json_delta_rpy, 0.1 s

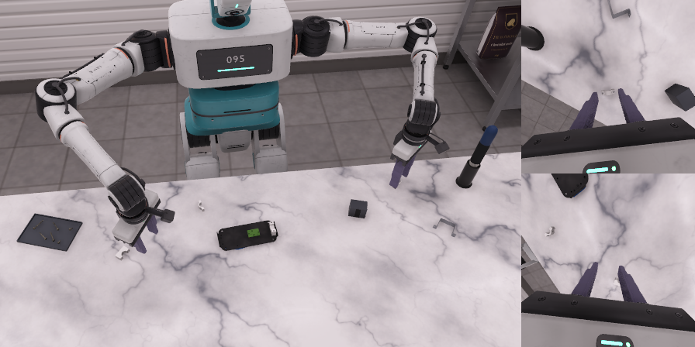R 488 -285 825, -19 -2 -98, 83 -54 -15, 48. L 367 457 795, 0 0 -100, 62 -78 0, 48. Base. Camera 1164 -101 1821, -65 11 -76, 16 99 0

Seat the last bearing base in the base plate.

{"right": {"position": {"x": 1.6, "y": -17.4, "z": -3.2}, "rotation": {"roll": -3.9, "pitch": 0.1, "yaw": -1.4}}}
